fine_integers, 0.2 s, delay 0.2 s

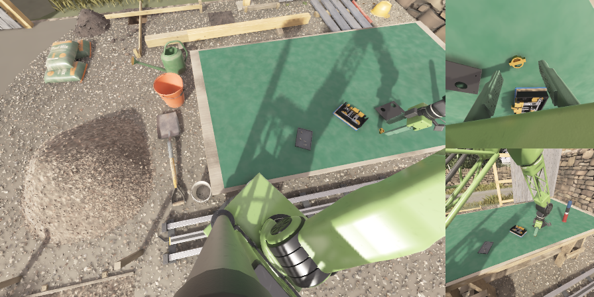R 850 -84 41, -8 15 -98, -96 -29 4, 66. Base. Camera -21 235 713, 25 26 -93, 72 -69 0
84951,-8412,4116,-24493,18308,2429,6582,0,0,0

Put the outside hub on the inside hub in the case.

85128,-8608,4540,-25227,18739,-69,6578,6,2,0
